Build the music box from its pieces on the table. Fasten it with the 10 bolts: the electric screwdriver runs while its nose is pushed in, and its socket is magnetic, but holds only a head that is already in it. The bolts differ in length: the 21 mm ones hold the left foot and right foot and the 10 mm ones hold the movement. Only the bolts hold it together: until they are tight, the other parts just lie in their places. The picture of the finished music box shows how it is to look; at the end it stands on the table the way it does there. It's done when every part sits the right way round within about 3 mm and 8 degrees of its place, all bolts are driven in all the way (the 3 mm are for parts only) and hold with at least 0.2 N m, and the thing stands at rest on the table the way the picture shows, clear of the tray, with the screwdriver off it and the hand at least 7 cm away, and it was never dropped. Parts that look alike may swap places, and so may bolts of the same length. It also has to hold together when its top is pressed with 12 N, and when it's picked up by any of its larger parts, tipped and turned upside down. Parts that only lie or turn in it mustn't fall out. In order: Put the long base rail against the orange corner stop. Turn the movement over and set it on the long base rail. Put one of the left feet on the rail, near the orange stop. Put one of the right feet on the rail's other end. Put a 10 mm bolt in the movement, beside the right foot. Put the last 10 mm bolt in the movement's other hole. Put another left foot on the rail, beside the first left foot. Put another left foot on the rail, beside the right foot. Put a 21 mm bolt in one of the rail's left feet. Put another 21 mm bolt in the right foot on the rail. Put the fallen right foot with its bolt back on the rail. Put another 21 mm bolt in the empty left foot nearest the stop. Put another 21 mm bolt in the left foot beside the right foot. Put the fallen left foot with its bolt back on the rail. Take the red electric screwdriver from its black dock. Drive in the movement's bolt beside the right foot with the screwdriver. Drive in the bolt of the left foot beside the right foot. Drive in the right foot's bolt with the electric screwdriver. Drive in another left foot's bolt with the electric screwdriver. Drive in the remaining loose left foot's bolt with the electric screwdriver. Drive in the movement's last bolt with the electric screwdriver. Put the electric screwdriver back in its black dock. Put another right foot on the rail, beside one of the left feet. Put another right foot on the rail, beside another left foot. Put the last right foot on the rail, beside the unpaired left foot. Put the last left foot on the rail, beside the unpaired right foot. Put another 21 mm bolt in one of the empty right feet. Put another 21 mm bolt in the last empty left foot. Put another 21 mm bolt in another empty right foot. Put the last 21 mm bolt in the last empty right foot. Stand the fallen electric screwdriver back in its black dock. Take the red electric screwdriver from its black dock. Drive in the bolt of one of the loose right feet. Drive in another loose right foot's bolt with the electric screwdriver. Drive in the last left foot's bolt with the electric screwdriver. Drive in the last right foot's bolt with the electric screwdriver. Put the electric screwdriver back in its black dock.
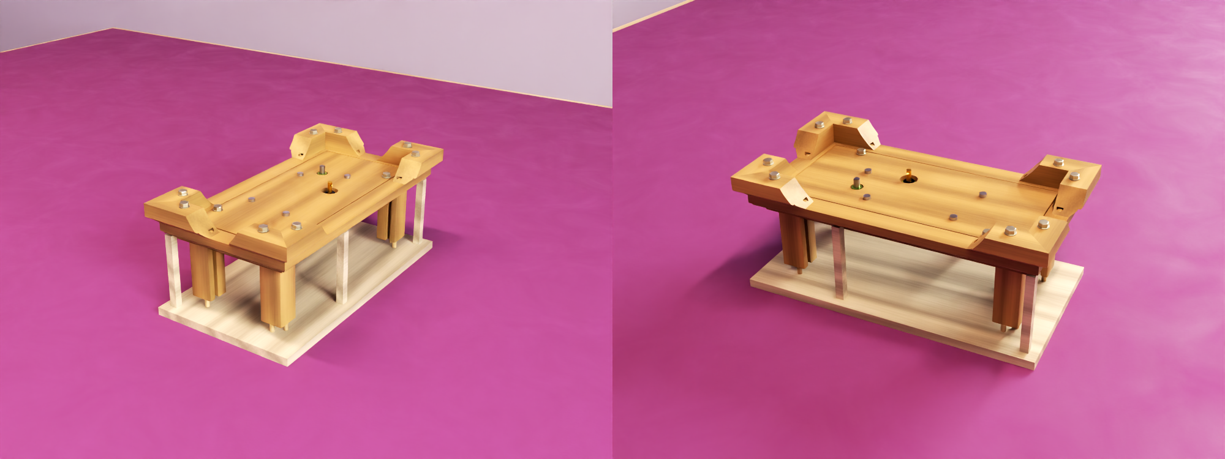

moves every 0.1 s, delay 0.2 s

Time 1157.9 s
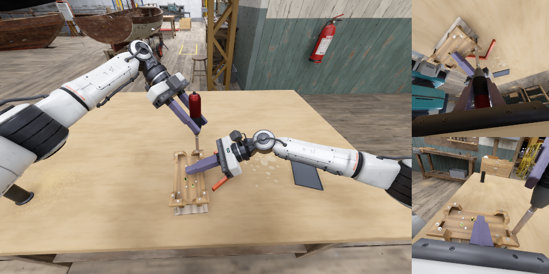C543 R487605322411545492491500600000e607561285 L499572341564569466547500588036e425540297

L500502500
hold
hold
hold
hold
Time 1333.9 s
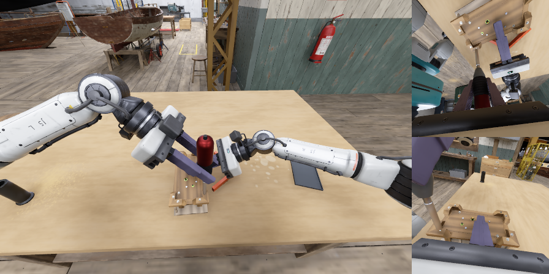C543 R487606322411545492491500600000e607562286 L507573300570570486520499598036e394550280

hold
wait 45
L500501500500503500500
L499501499500510500500
L499500498500514500500
L499500498500516500500
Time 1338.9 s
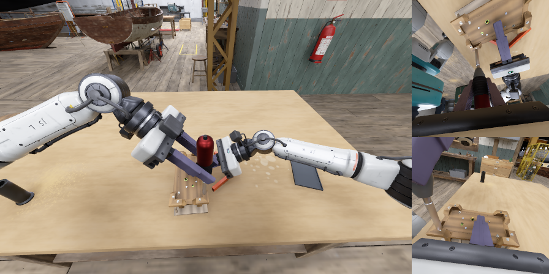C543 R487606322411545492491500600000e607561286 L507573299570570484524499597036e396550281

L499501497500516500500
L499501498500516500500
L499500498500516500500
L499499498500515500500
L498499498501515500500
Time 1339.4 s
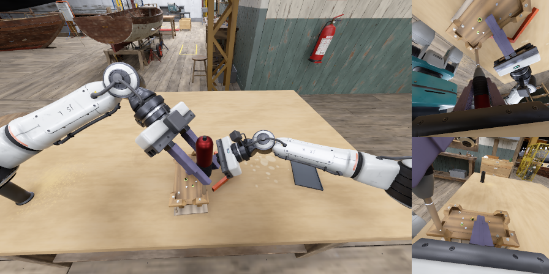C543 R487606322411545492491500600000e607562285 L506574298561570463552499585036e405551287

L498499499500515500500
L498499500500513500500
L499499500
hold
hold
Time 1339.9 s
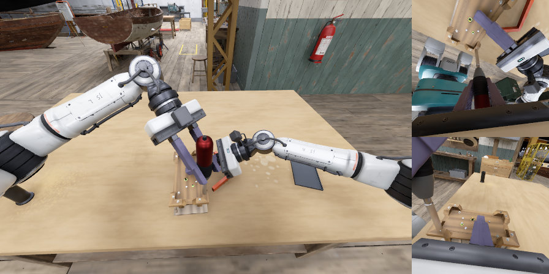C543 R487606322411545492491500600000e607561285 L505573297550570448573499568036e413550291

hold
hold
hold
hold
hold
hold
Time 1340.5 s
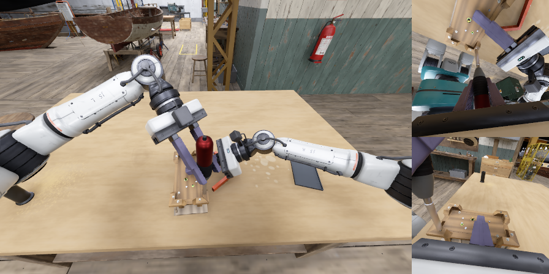C543 R487606322411545492491500600000e607561285 L505573297550570448573499569036e413550291

hold
hold
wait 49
L500502500
L501504500
L500507501
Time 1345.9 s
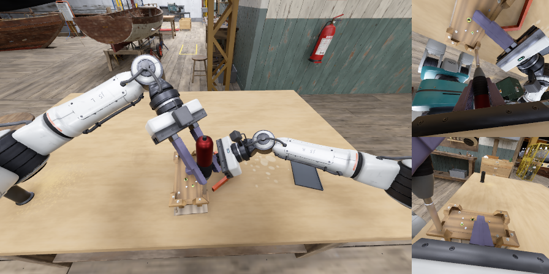C543 R487606322411545492491500600000e607561285 L505573297550570449573499569036e413550291

L500508501
hold
hold
hold
hold
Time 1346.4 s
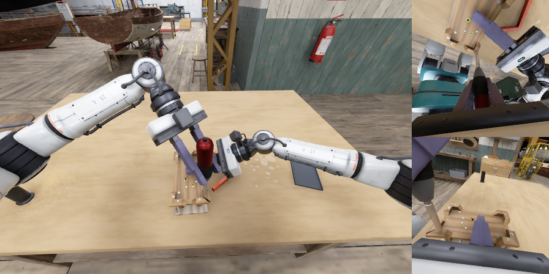C543 R487606322411545492491500600000e607562286 L506575297550569449573498569036e413551291

hold
hold
hold
hold
hold
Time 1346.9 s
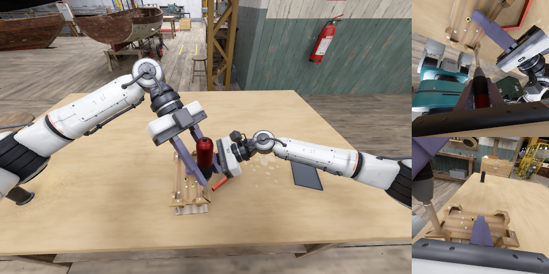C543 R487606322411545492491500600000e607562286 L506574297550569448573499569036e413551291

hold
Le498496501
hold
hold
hold
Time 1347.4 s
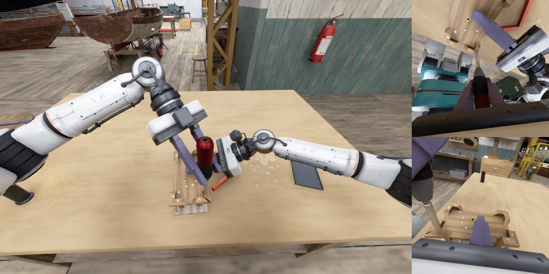C543 R480612322411545492491500600000e600569284 L499581296550569448573498568036e405556291

L499506501
hold
hold
hold
hold
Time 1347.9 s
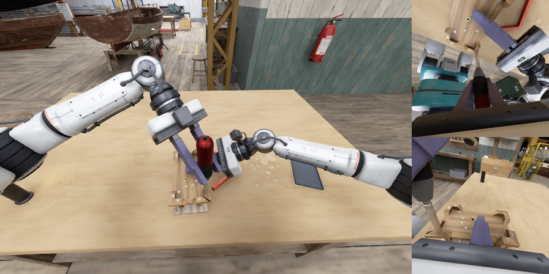C543 R480612322411545492491500600000e600568284 L499581296550569448573499568036e405556291

hold
hold
hold
hold
hold
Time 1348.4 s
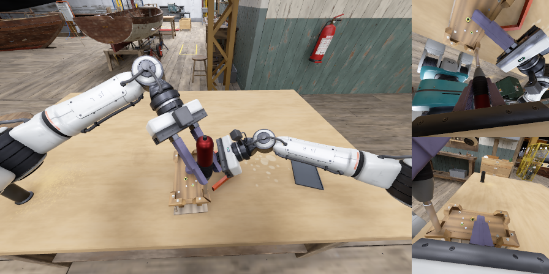C543 R480612322411545492491500600000e600568284 L499581296550569448573498568036e405555291

hold
hold
Le499496500
hold
hold
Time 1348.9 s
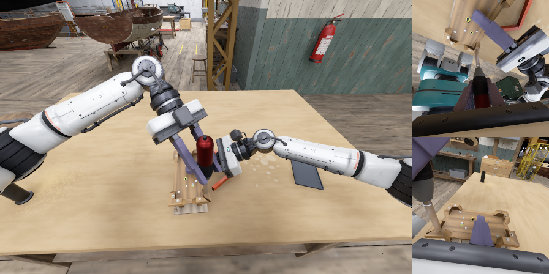C543 R480612322411546492491500600000e600568284 L499581296550569448573499568036e405555291

hold
L499505501
L500504500
L501503500
L501502500
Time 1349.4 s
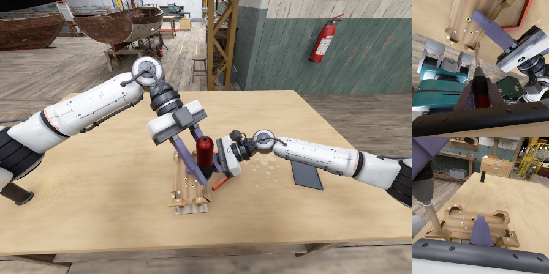C543 R487605322411545492491500600000e607561286 L506574297550569448573499569036e412548291

L500502501
L500501501
L500501501
L500501501
hold
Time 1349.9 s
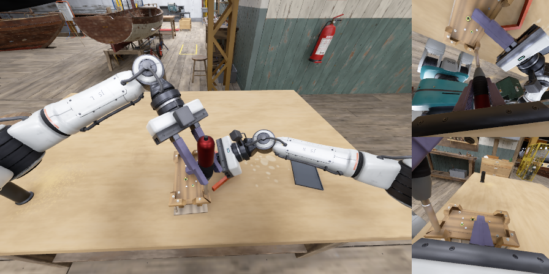C543 R487605322411545492491500600000e607561286 L506573297550570448573499569036e412547291

hold
hold
hold
hold
hold
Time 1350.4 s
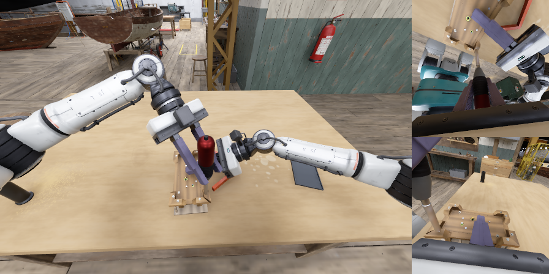C543 R487605322411545492491500600000e607561286 L506573297550570448573499569036e412547291

hold
L500500501
L499499501
hold
L498500502
L499501502
L499502501
hold
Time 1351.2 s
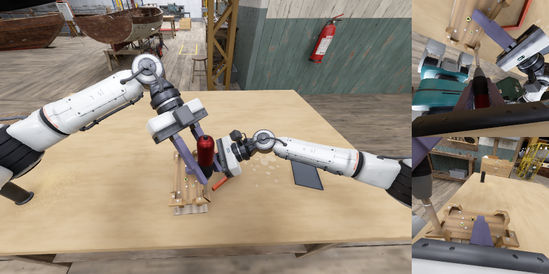C543 R487605322411545492491500600000e607561286 L506573297550570449573499569036e412547291

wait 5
L500501500
L500500500
L500499500
hold
L499501501
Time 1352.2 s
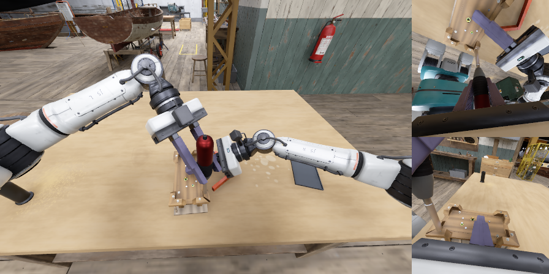C543 R487605322411545492491500600000e607561286 L506573297550570449573499569036e412547291

L499502501
hold
L500502500
hold
hold
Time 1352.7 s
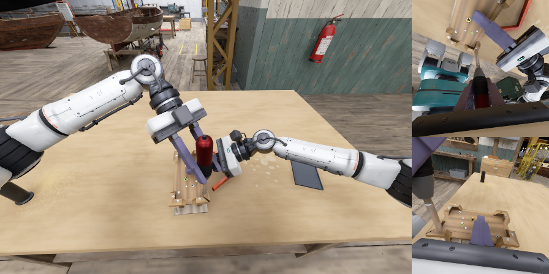C543 R487605322411545492491500600000e607561286 L506573297550570449573499569036e412547291

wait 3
L500500501
L500499500
hold
L500500500
L500502501
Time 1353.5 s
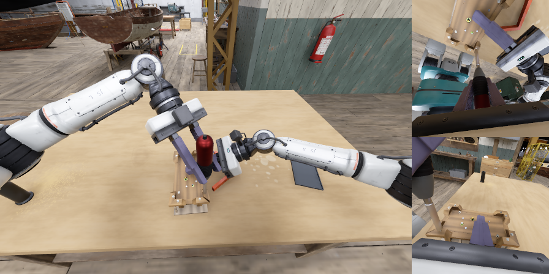C543 R487605322411545492491500600000e607561286 L506573297550570449573499569036e412547291

hold
hold
hold
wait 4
L500501500
L499499500
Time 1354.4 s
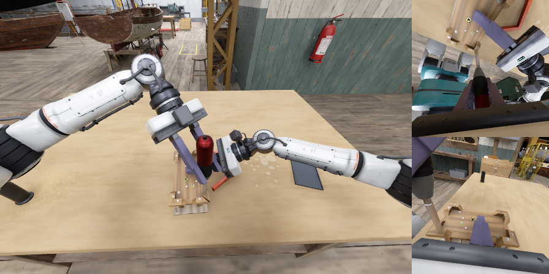C543 R487605322411545492491500600000e607561286 L506573297550570448573499569036e412547291

hold
L500500501
L500501501
L500502501
hold
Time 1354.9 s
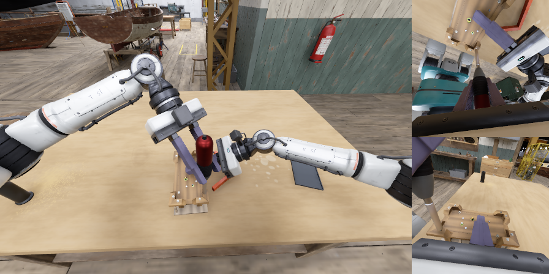C543 R487605322411545492491500600000e607561286 L505573297550570448573499569036e412547291

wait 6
L500500501
L500499501
hold
L501500501
L501502501
hold
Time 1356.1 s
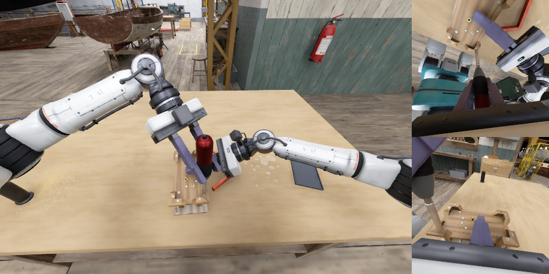C543 R487605322411545492491500600000e607561286 L505573297550570448573499569036e412547291

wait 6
L499501500
L499499500
L500499501
hold
L500501501
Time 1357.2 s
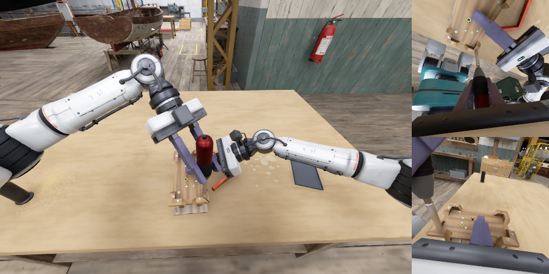C543 R487605322411545492491500600000e607561286 L505573297550570449573499569036e412547291

L500502501
hold
hold
hold
hold
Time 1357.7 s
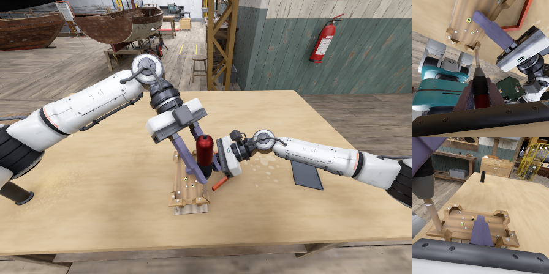C543 R487605322411545492491500600000e607561286 L506573297550570448573499569036e412547291

hold
hold
L500501501
L500500501
hold
L500500500
L500501500
L500502501
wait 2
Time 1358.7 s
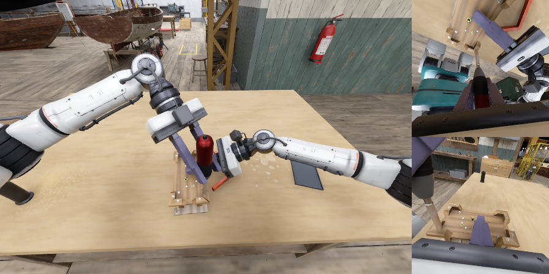C543 R487605322411545492491500600000e607561286 L505573297550570448573499569036e412547291

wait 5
L500500501
L500499501
hold
L500501500
L500502500
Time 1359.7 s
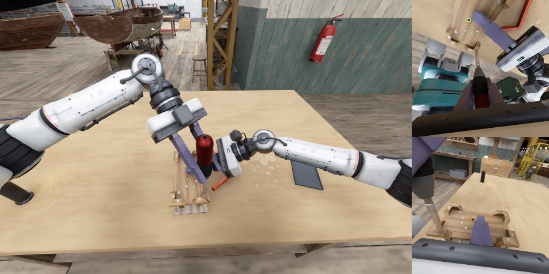C543 R487605322411545492491500600000e607561286 L505573297550570448573499569036e412547291

hold
hold
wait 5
L500500501
L500499501
hold
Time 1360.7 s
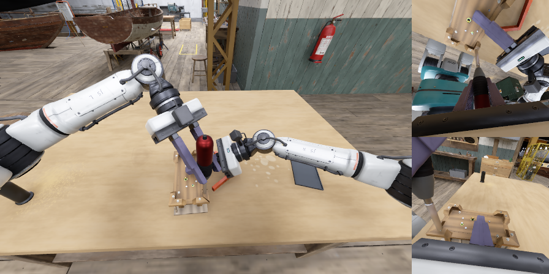C543 R487605322411545492491500600000e607561286 L505573297550570448573499569036e412547291

hold
L500501501
L500502501
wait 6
L500503500
hold
L500503500
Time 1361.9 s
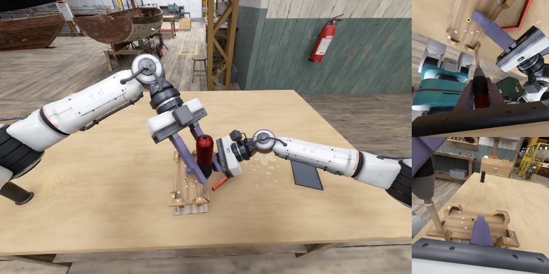C543 R487605322411545492491500600000e607561286 L506573297550570448573499569036e412547291

L500504500
hold
hold
L500504500
hold
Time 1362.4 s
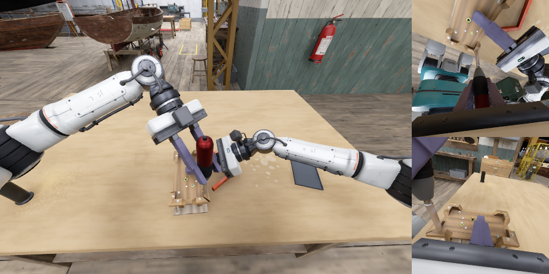C543 R487605322411545492491500600000e607561286 L506574297550570449573498569036e412547291

L499504501
hold
L499505501
hold
hold
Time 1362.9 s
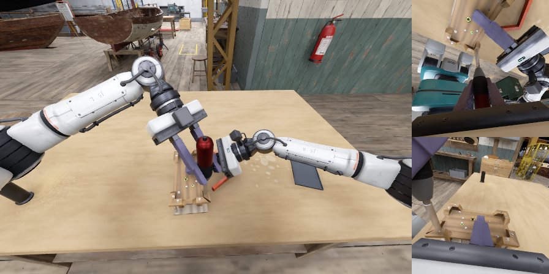C543 R487605322411545492491500600000e607561286 L506574297550569448573499569036e412547291

hold
Le500496501
hold
hold
hold
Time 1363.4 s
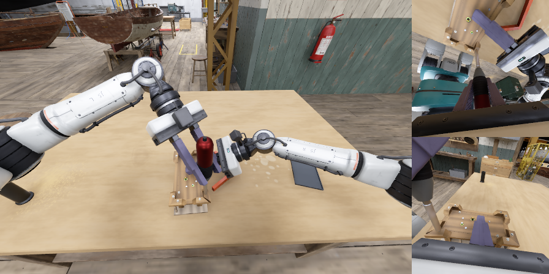C543 R487605322411545492491500600000e607561286 L506574297550569448573499569036e411547291

L500503501
L500502501
L500500500
L500500500
L500500501
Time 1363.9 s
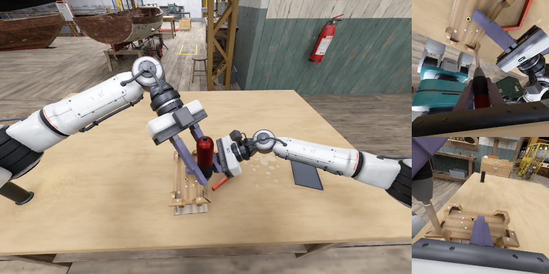C543 R487605322411545492491500600000e607561286 L506574297550569448573499569036e412547291

L501500501
L501500501
hold
L500500501
hold
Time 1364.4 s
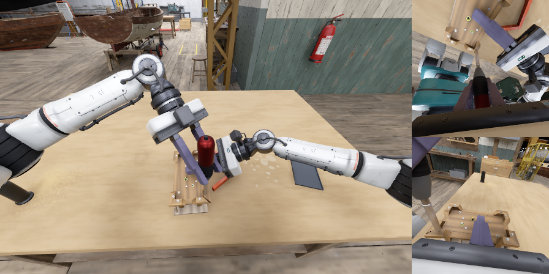C543 R487605322411545492491500600000e607561286 L506573297550570448573499569036e412546292

hold
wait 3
L500499500
L500498500
L499498501
L498498502
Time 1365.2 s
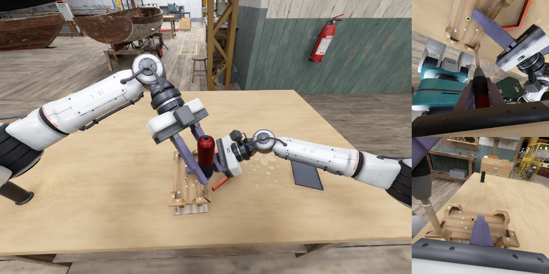C543 R487605322411545492491500600000e607561286 L506573296550570449573499569036e412546291

L498500502
L499501501
L500501500
hold
hold
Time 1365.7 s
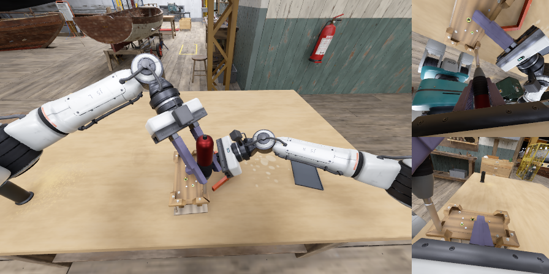C543 R487605322411545492491500600000e607561286 L506573297550570449573499569036e412546291

hold
hold
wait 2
L500498500
hold
L500498501
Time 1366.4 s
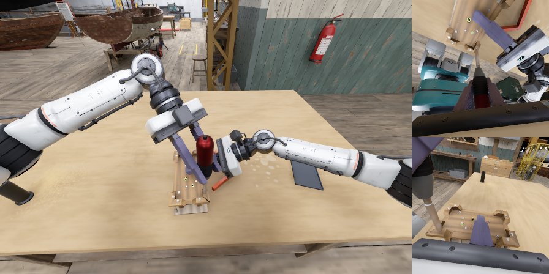C543 R487605322411545492491500600000e607561286 L506573297550570449573499569036e412546291

L499499501
L499501501
hold
hold
hold
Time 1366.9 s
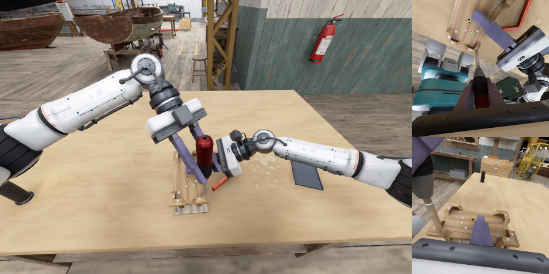C543 R487605322411545492491500600000e607561286 L505573297550570448573499569036e412546291

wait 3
L500500500
L500499500
L500498501
hold
hold
L500500501
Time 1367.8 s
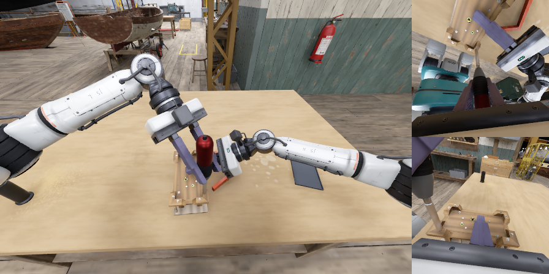C543 R487605322411545492491500600000e607561286 L505573297550570449573499569036e412546291

L500501500
L500501500
hold
hold
hold
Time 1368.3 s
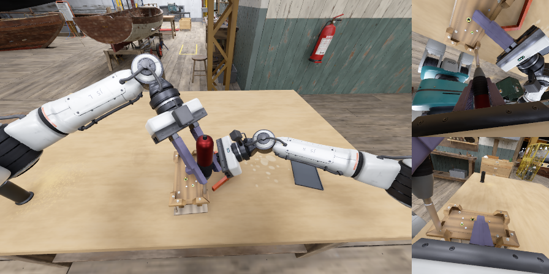C543 R487605322411545492491500600000e607561286 L506573297550570449573499569036e412546291

hold
hold
L500499501
L500498501
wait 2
L500500500
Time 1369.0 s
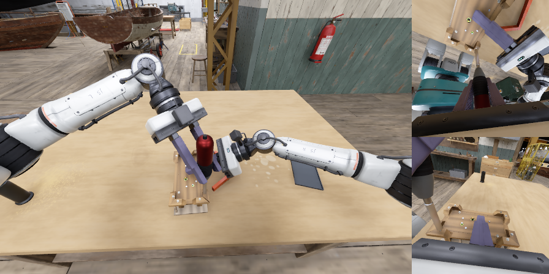C543 R487605322411545492491500600000e607561286 L506573297550570448573499569036e412546291

L500501500
L499501501
hold
hold
hold
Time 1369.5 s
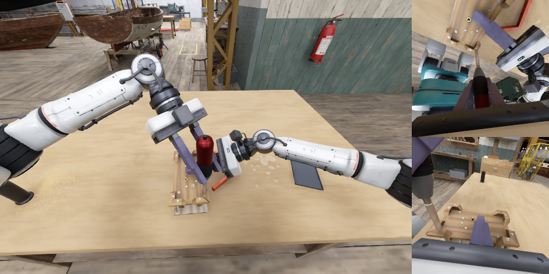C543 R487605322411545492491500600000e607561286 L506573297550570448573499569036e412546291

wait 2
L500500500
L500499500
L500498500
L500498501
L500499501
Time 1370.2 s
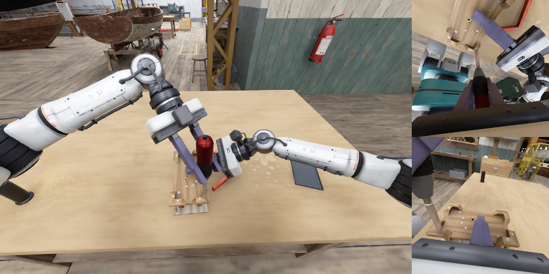C543 R487605322411545492491500600000e607561286 L505573297550570449573499569036e411546291

L500501501
hold
hold
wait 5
L499499500
L499498501
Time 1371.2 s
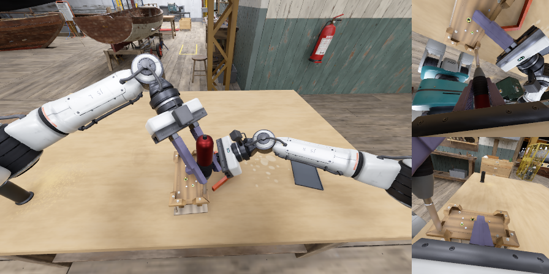C543 R487605322411545492491500600000e607561286 L506573297550570448573499569036e412546291

L500498501
hold
L500500501
L500501501
hold
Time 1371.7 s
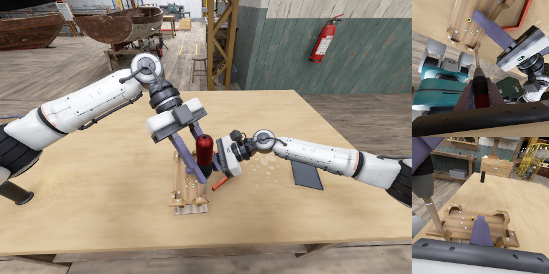C543 R487605322411545492491500600000e607561285 L505573297550570448573499569036e412546291

hold
hold
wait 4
L500498500
hold
hold
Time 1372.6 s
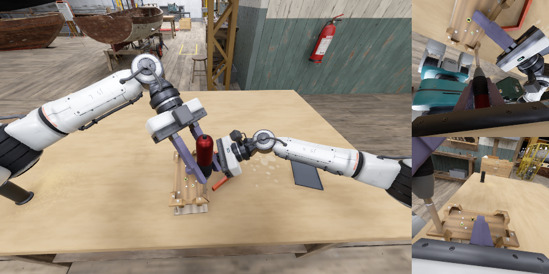C543 R487605322411545492491500600000e607561286 L505573297550570448573499569036e412546291

L500500501
L500501501
hold
hold
hold
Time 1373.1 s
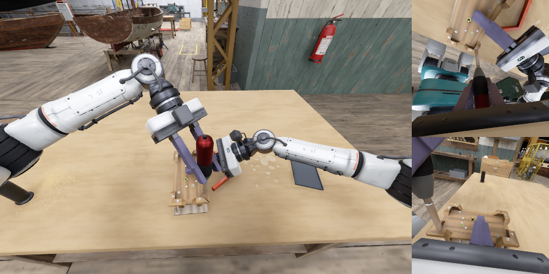C543 R487605322411545492491500600000e607561286 L506573297550570448573499569036e412546291

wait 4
L500499501
L500498501
hold
hold
L499501500
hold
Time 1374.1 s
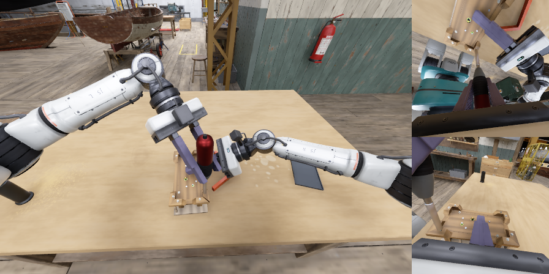C543 R487605322411545492491500600000e607561285 L506573297550570448573499569036e412546291

L500501501
hold
hold
hold
hold
L500500501
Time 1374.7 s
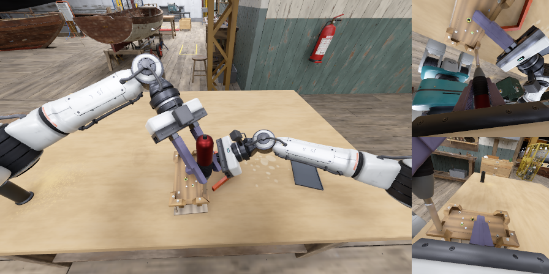C543 R487605322411545492491500600000e607561286 L505573297550570448573499569036e412546291

L500499501
L500498501
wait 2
L500500500
L500501500
hold
